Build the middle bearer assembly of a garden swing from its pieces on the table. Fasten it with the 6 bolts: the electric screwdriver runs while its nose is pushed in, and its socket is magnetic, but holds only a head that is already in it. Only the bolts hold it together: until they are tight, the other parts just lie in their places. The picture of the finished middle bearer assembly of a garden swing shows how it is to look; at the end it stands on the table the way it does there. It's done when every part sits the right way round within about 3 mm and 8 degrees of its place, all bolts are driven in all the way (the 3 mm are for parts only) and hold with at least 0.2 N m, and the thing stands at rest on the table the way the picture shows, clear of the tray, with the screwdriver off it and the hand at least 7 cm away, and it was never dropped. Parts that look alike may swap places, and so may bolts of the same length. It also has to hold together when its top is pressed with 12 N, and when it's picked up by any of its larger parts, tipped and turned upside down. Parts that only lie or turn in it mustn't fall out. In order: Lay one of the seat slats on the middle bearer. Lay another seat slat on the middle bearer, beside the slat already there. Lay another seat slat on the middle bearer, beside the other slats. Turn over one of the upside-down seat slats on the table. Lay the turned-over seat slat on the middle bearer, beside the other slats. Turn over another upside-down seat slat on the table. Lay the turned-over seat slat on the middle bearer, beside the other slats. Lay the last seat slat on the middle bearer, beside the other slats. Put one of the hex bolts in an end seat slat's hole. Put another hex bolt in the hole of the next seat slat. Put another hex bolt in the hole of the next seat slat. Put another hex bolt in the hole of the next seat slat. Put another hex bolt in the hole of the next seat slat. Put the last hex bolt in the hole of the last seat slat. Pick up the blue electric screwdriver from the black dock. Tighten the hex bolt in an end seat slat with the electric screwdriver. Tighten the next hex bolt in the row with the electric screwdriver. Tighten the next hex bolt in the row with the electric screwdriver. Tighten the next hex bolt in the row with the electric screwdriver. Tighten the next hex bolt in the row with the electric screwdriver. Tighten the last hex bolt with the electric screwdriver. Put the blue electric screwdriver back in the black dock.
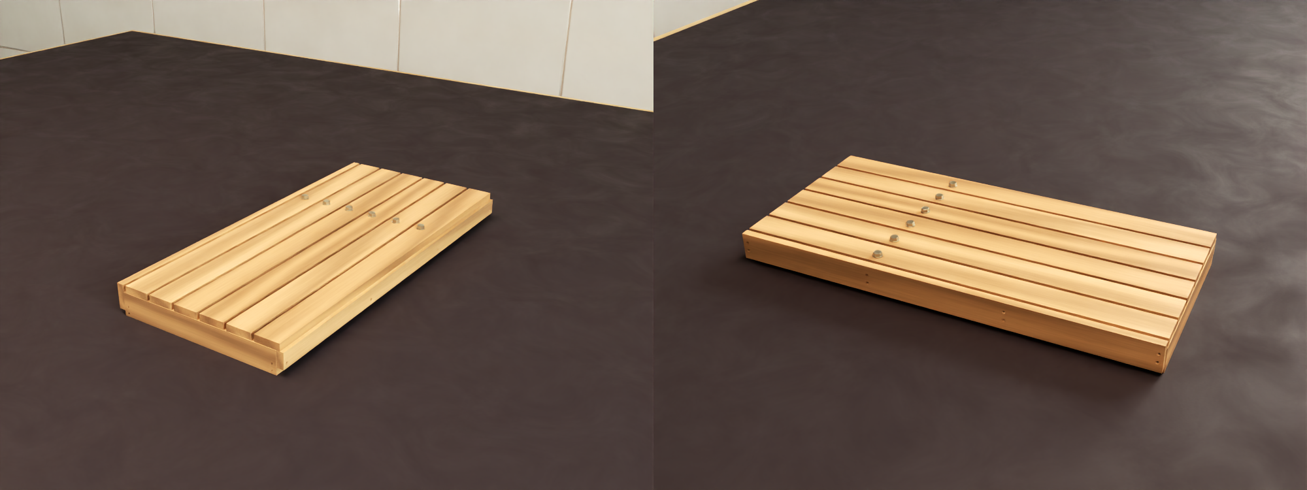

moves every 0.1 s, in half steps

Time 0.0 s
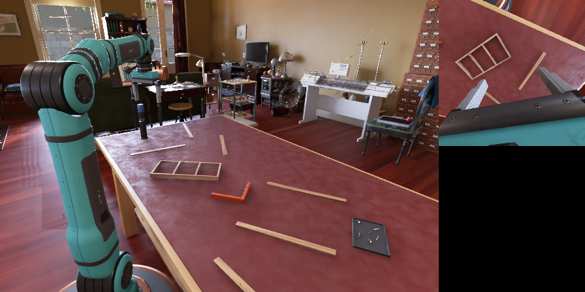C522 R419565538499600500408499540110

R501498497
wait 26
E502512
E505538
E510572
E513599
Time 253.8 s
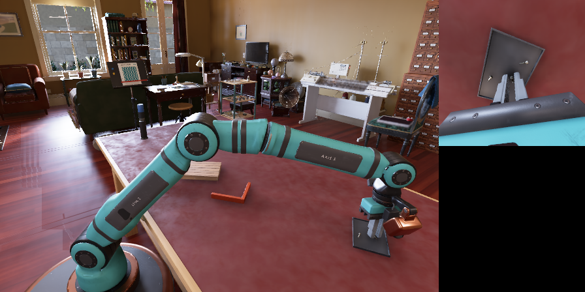C522 R620644411500600500599500514012

R498480500482500498500
R498478500470500496500
R496480499458500494505
R498482502445500492500
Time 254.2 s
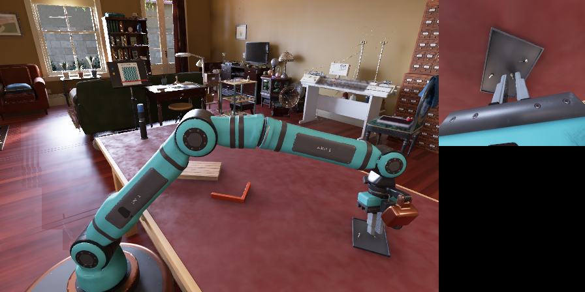C522 R619641411503598482599500514017

R498482502437498489500
R499482504431498489500
R499484504431498489500
R497490504437500491500
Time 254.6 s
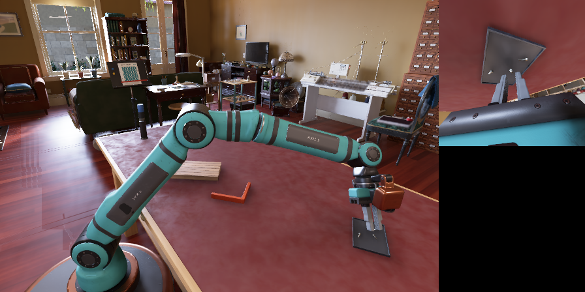C522 R619639412508583445599500514017

R497496504449500493500
R497498504460500494503
R498500502474500496500
R498502502484500498497
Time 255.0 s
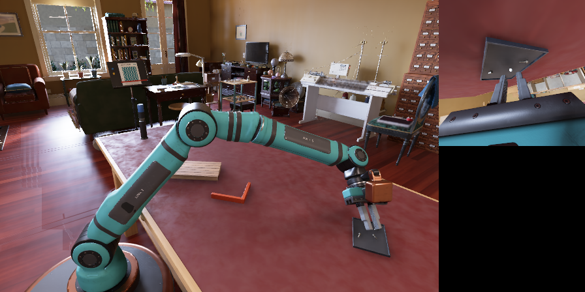C522 R619639412511569428599500514020

hold
R498500498
hold
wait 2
R498496500500500498503
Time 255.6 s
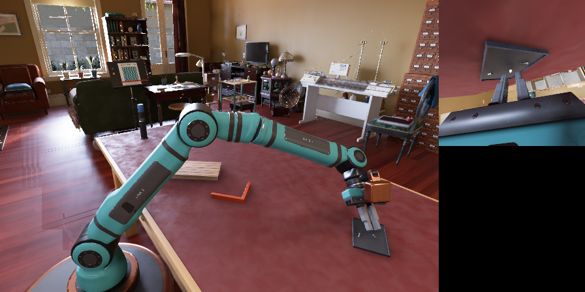C522 R619640412511567427599500514017

hold
hold
R498498500500500500497
hold
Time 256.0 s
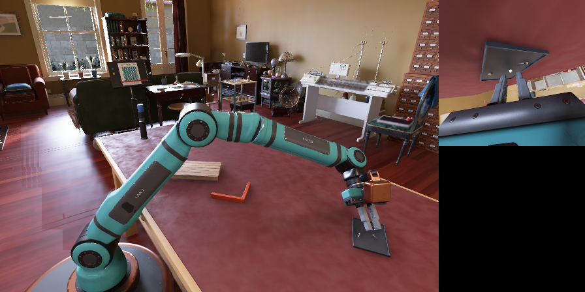C522 R619640412511567427599499514017

hold
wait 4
R496496499500500500503
hold
R498496498500500500495
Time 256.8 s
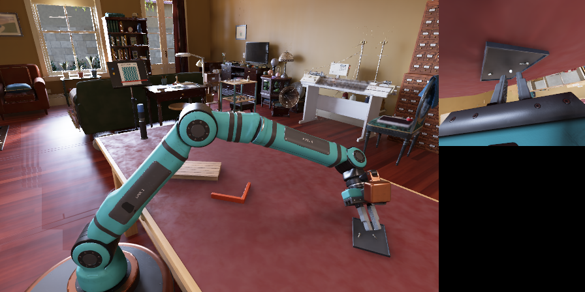C522 R619640412511567427599500514020

R499500496
R499504492500498500494
R500508488502498500497
R500510484
